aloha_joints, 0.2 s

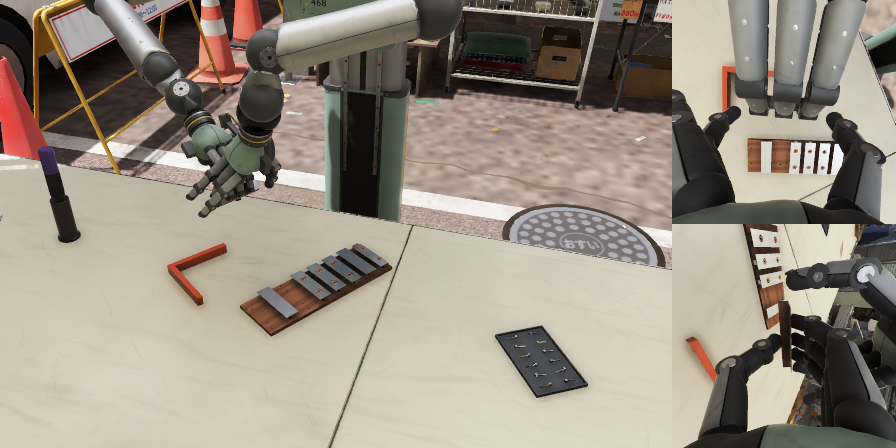R joints 67 65 -98 121 -12 -11 70, 522 -105 169, 47 67 -57, 33 47 82, 6, tips 0 -10 143, 23 13 147, 0 13 146, -23 13 146. L joints 92 6 -102 71 -67 23 125, 535 -83 180, -20 -30 -93, -83 56 0, 101, tips 0 60 145, 23 -103 129, 0 -58 146, -23 -102 129. Torso joints 767. Base. Camera 1494 392 808, -80 -24 -56, -29 96 1
[1.600, 0.097, -1.784, 1.243, -1.163, 0.397, 2.178, 0.80, 0.000, 0.060, 0.145, 0.023, -0.103, 0.129, 0.000, -0.058, 0.146, -0.023, -0.102, 0.129, 1.162, 1.129, -1.708, 2.110, -0.218, -0.199, 1.215, 0.05, 0.000, -0.010, 0.143, 0.023, 0.013, 0.147, 0.000, 0.013, 0.146, -0.023, 0.013, 0.146, 0.767, 0.000, 0.000, 0.000]

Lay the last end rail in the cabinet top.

[1.599, 0.091, -1.775, 1.237, -1.167, 0.411, 2.180, 0.80, 0.000, 0.061, 0.145, 0.023, -0.103, 0.129, 0.000, -0.059, 0.146, -0.023, -0.102, 0.130, 1.162, 1.129, -1.708, 2.110, -0.218, -0.199, 1.215, 0.00, 0.000, -0.001, 0.139, 0.023, 0.009, 0.146, 0.000, 0.007, 0.144, -0.023, 0.007, 0.144, 0.767, 0.000, 0.000, 0.000]
